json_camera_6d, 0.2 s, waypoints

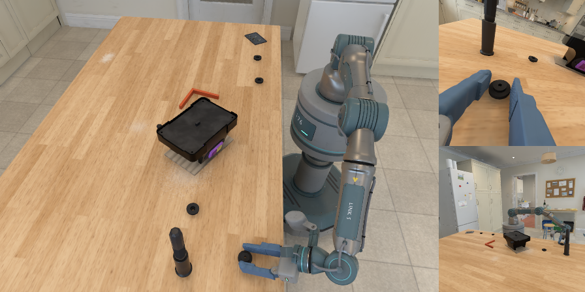R 79 293 853, -88 0 47, 34 -70 63, 40. Base. Camera 858, 0 -67 -74
{"arm": {"position": [0.079, 0.293, 0.853], "rotation": [-0.332, -0.715, -0.616, 0.338, -0.700, 0.630], "gripper": 0.040}, "base": [0.000, 0.000, 0.000]}

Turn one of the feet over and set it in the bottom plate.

{"arm": {"position": [0.078, 0.292, 0.853], "rotation": [-0.409, -0.720, -0.561, 0.363, -0.692, 0.624], "gripper": 0.037}, "base": [0.000, 0.000, 0.000]}
